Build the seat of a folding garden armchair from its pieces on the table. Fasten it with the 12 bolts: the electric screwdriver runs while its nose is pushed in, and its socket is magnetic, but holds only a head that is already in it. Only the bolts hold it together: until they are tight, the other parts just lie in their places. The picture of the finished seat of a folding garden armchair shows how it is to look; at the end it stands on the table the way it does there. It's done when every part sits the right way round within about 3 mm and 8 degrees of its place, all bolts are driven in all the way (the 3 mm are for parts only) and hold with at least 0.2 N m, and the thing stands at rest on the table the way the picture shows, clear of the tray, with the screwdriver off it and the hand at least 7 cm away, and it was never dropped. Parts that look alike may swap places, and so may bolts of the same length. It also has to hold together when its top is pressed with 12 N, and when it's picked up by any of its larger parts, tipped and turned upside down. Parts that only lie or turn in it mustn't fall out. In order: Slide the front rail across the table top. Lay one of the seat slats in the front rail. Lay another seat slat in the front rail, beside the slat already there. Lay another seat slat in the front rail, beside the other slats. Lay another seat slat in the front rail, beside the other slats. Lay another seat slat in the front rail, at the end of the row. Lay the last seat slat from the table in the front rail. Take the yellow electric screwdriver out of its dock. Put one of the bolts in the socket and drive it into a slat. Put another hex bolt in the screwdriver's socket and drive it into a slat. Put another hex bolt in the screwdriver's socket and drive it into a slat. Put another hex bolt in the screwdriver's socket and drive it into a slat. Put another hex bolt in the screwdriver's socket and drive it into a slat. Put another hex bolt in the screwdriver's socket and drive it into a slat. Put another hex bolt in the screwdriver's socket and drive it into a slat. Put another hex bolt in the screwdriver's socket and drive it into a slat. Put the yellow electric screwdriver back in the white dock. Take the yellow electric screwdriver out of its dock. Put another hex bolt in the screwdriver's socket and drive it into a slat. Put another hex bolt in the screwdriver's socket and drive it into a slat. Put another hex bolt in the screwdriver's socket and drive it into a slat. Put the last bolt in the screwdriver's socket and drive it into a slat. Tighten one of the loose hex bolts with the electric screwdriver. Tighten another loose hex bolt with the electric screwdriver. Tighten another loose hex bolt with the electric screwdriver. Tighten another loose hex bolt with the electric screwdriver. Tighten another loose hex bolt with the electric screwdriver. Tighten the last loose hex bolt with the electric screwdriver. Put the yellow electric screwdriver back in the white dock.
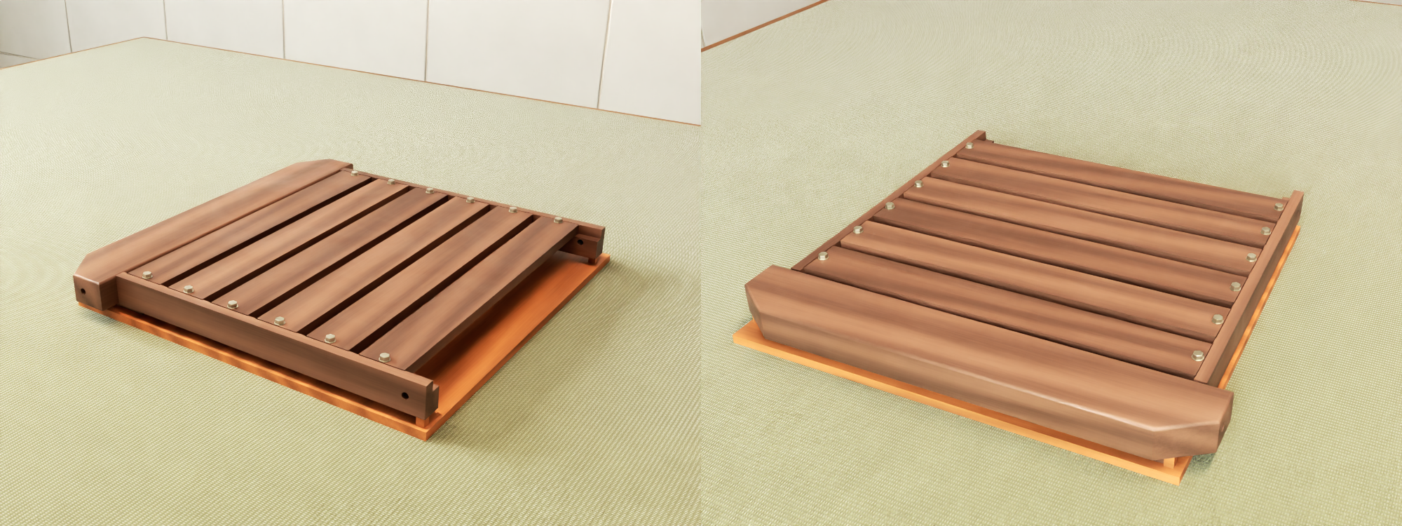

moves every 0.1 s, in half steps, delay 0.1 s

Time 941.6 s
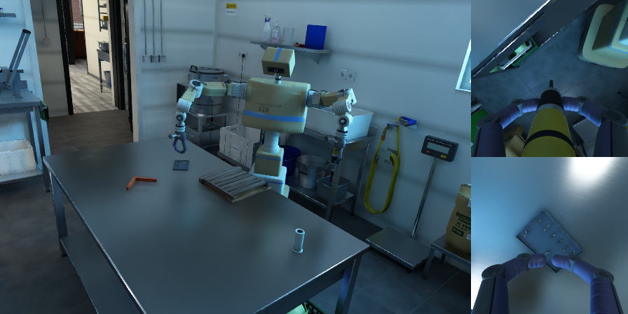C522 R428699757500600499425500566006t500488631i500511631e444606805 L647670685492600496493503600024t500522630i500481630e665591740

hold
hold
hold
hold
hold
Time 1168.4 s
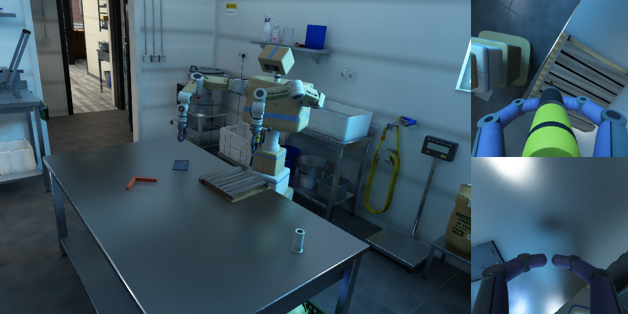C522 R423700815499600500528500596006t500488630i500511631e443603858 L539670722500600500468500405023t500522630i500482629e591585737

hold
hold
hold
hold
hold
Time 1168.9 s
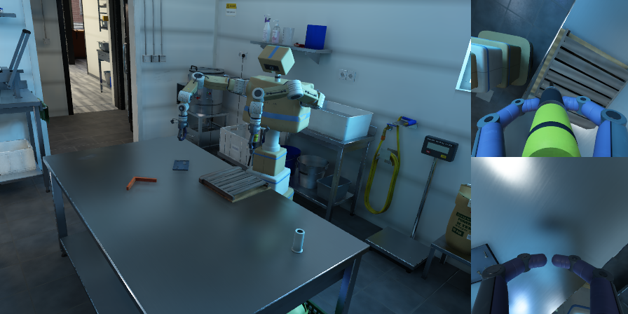C522 R423699817499600500530500595006t500488630i500511631e444602860 L538670722500600500467500406023t500522630i500482629e590585737

hold
hold
hold
hold
hold
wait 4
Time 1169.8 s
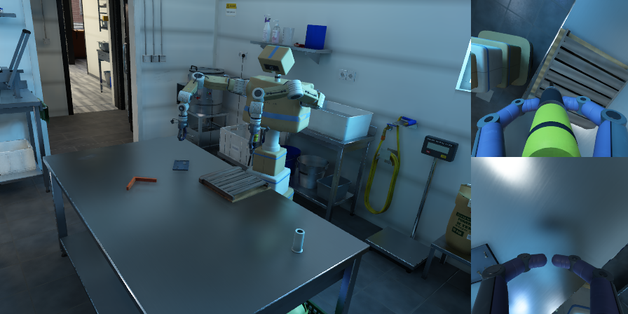C522 R423699817499600500530500595006t500488630i500511631e444602860 L538670722500600500467500406023t500522630i500482629e590585737

L503502505500500496500
L503512508497500488500
L500520512495500482500
L501518513496500483500
L500512512498500489500
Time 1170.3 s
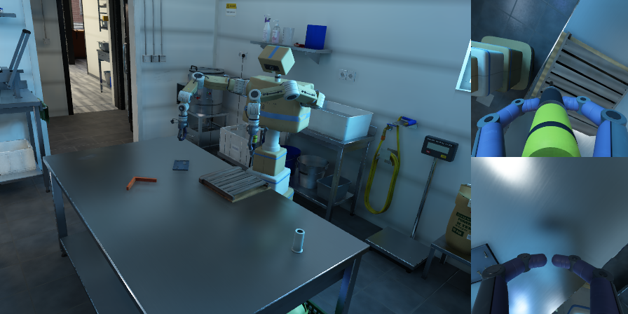C522 R423699817499600500530500595006t500488630i500511631e444603860 L538673723508600499467501406023t500522630i500482629e584587742

L504504507
L505502504497500499500
L507502503
L506504501
L506502501
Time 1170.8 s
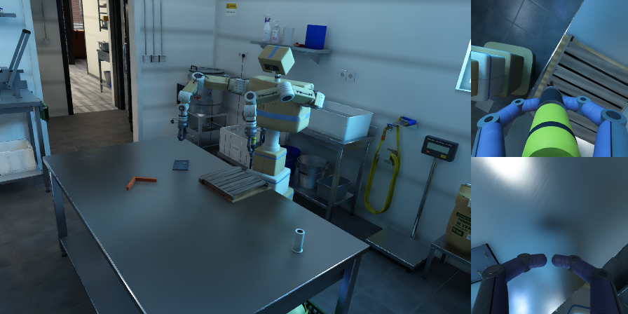C522 R423699817499600500530500595006t500488630i500511631e444602860 L538675725512599497467501406023t500522630i500482629e579590746

L506500501
hold
hold
hold
hold
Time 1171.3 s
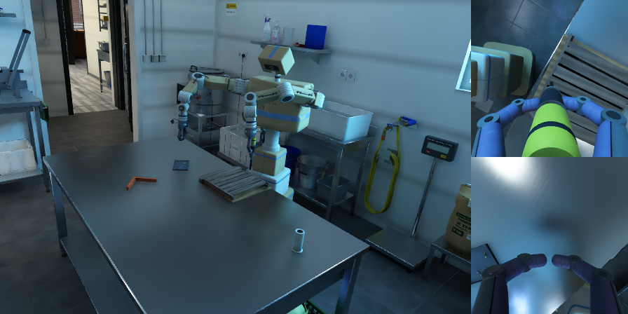C522 R423699817499600500530500595006t500488630i500511631e444602860 L538676725512599497467501406023t500522630i500482629e579591745

hold
hold
hold
hold
hold
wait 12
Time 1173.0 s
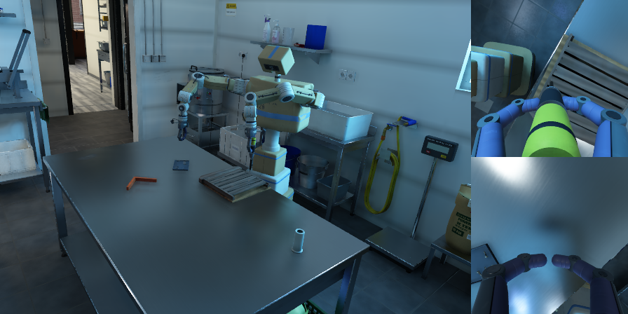C522 R423699817499600500530500595006t500488630i500511631e444602860 L538676725512599497467501406023t500522630i500482629e579591745

hold
hold
hold
hold
hold
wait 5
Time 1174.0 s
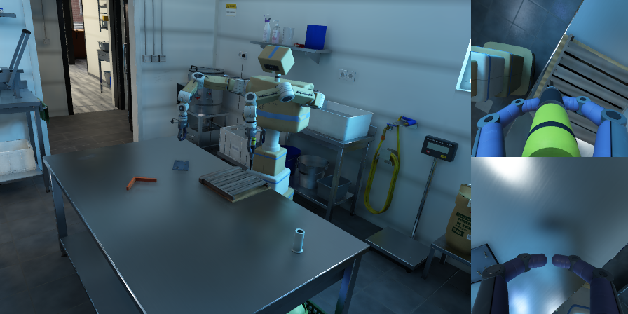C522 R423699817499600500530500595006t500488630i500511631e444602860 L538676725512599497467501406023t500522630i500482629e579591745

hold
L505500504
L505504504
L505510504
L507512503
L507510503
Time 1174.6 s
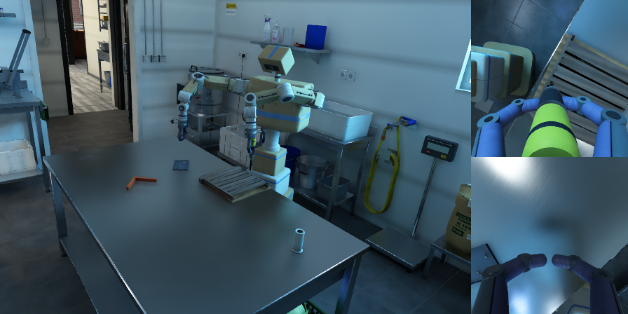C522 R423699817499600500530500595006t500488630i500511631e444602860 L538678725512599497467502406023t500522630i500482629e579591745

L507506503
L505504504
L504502502
L504500502
L504498502
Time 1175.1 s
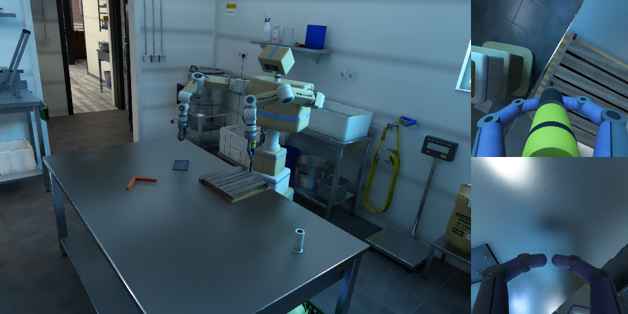C522 R423699817499600500530500595006t500488630i500511631e444602860 L538681725512599497467502406023t500522630i500482629e579593745

Li500528479
hold
L504498500
L507496500
L508496505
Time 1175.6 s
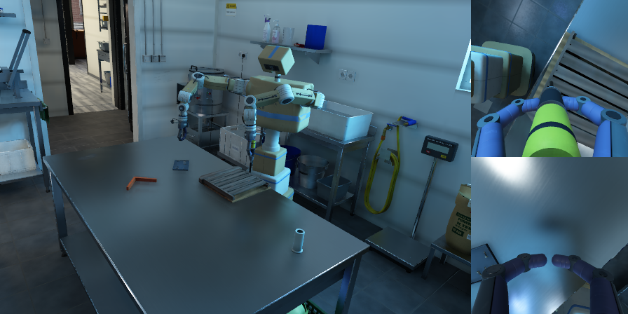C522 R423699817499600500530500595006t500488630i500511631e444602860 L538681725512599497467501406023t500522630i500482629e579593745

hold
L503496505
L501496502
hold
L504496500
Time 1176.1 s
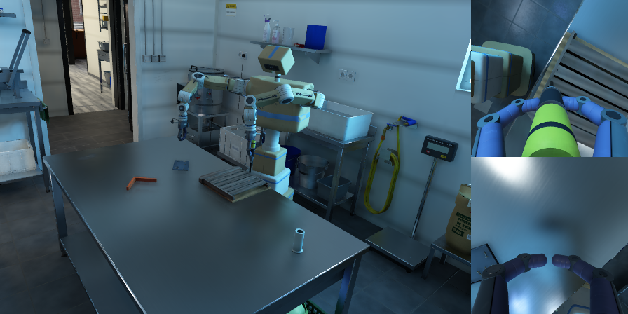C522 R423699817499600500530500595006t500488630i500511631e444602860 L538681725512599497467501406023t500522630i500482629e579593745

L507496500
L508496502
hold
L505498504
hold
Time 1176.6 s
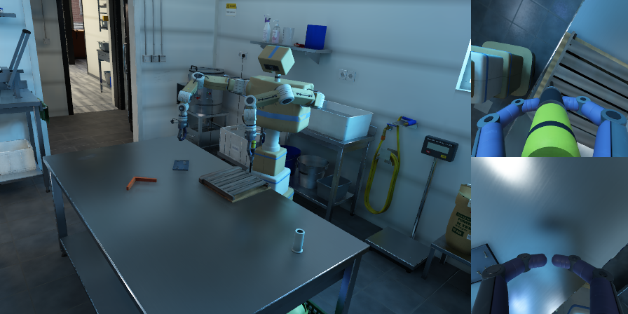C522 R423699817499600500530500595006t500488630i500511631e444602860 L538681725512599497467501406023t500522630i500482629e579593744

L504498502
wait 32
L506498501
L506500501
L506502501
hold
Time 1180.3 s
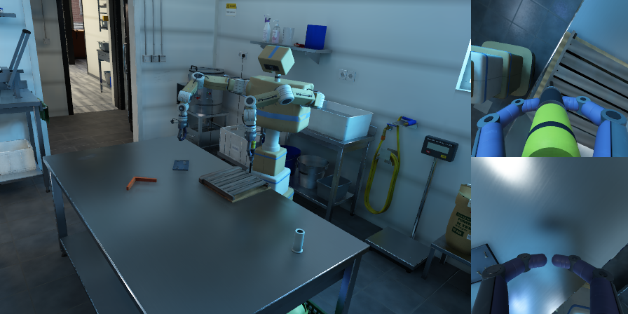C522 R423699817499600500530500595006t500488630i500511631e444602860 L538682725512599497467501406023t500522630i500482629e579594745

hold
L504496502
hold
L504498502
hold
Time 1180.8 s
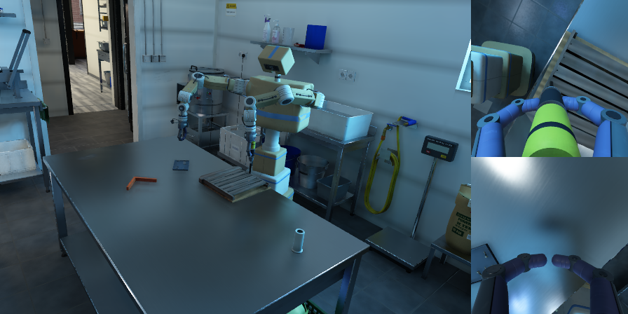C522 R423699817499600500530500595006t500488630i500511631e444602860 L538682725512599497467501406023t500522630i500482629e579594745

L506498501
L507496500
hold
hold
hold
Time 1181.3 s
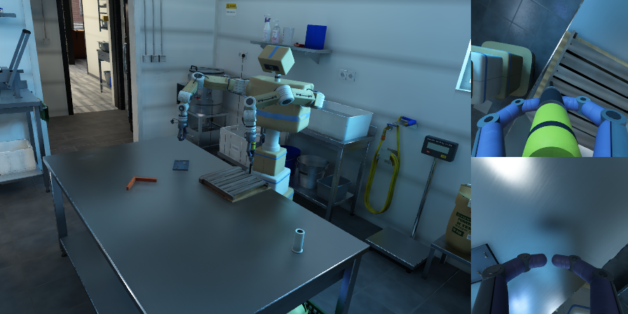C522 R423699817499600500530500595006t500488630i500511631e444602860 L538683725512599497467502406023t500522630i500482629e579595744

hold
L505498504
hold
L503498505
hold
L503498505
hold
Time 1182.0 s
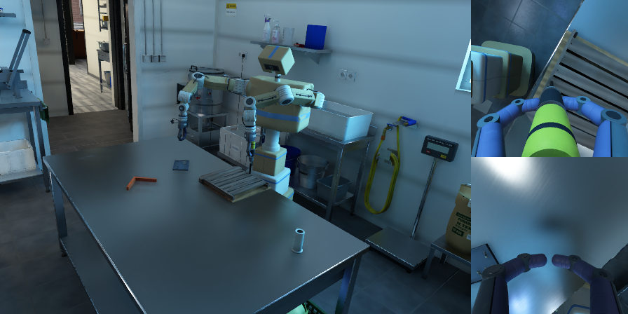C522 R423699817499600500530500595006t500488630i500511631e444602860 L538683725512599497467501406023t500522630i500482629e579595745

L504496502
L506498501
L507498500
hold
hold
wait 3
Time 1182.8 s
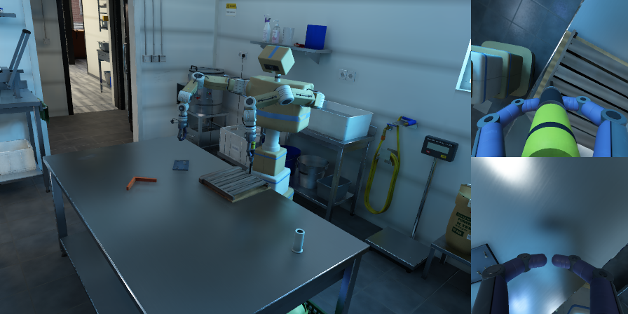C522 R423699817499600500530500595006t500488630i500511631e444602860 L538683725512599497467501406023t500522630i500482629e579595745

hold
hold
hold
hold
hold
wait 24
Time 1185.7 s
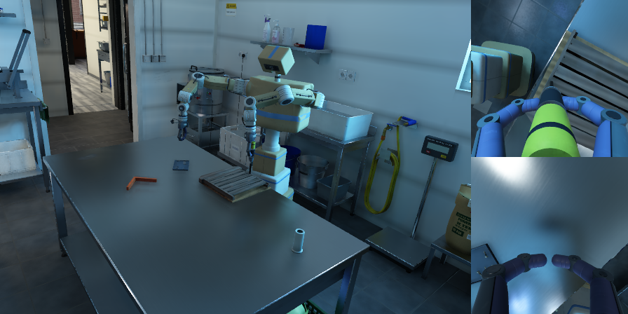C522 R423699817499600500530500595006t500488630i500511631e444602860 L538683725512599497467501406023t500522630i500482629e579595745

hold
L504500502
L506502501
L506504501i500528480
L506506501
L505506504
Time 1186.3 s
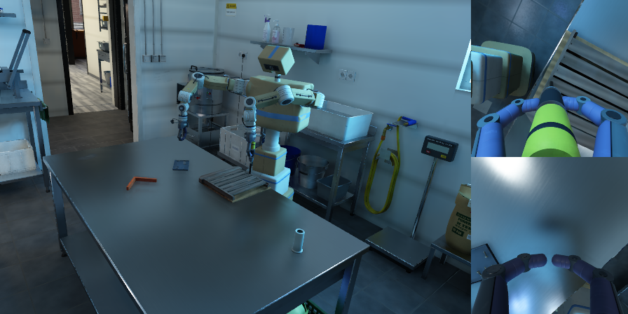C522 R423699817499600500530500595006t500488630i500511631e444602860 L538683725512599497467501406023t500522630i500482629e579595745

L507508503
hold
L506504501
hold
hold
